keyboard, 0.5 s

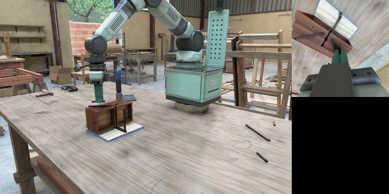R -199 240 870, 0 100 -1, 2 -1 -100, 6. Camera 389, 0 26 97, 100 1 0

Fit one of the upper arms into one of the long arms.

> f8 x2
